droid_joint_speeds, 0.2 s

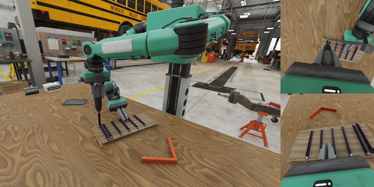R joints 49 43 -99 103 -100 10 -34, 459 -40 790, 18 80 -57, 98 -21 0, 7. L joints 77 3 -93 77 -102 83 -31, 579 -99 938, 1 0 -100, -96 28 -1, 30. Torso joints 724. Base. Camera 887 406 1155, -74 -59 -33, -64 77 4

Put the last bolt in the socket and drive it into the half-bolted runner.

[0.00, 0.00, 0.00, 0.00, 0.00, 0.00, 0.00, 0.92, 0.00, 0.01, 0.00, 0.01, 0.00, 0.00, 0.00, 0.82, 0.001, 0.000, 0.000, 0.00]
